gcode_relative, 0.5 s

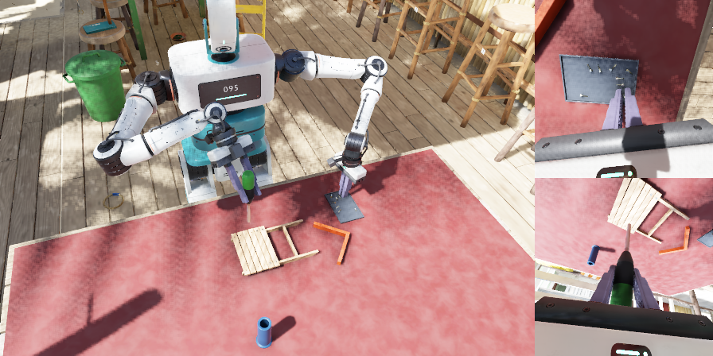R 464 -31 289, 60 22 -77, -34 94 0, 35. L 329 381 17, 0 0 -100, -97 -22 0, 6. Base. Camera 1231 -249 1186, -66 23 -72, 32 95 1

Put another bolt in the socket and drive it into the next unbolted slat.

T1 G91 G1 X0.0 Y0.0 Z0.0 A0.0 B0.0 C0.0 S0.0
T2 G91 G1 X30.4 Y-11.4 Z5.6 A0.0 B0.0 C0.0 S6.0
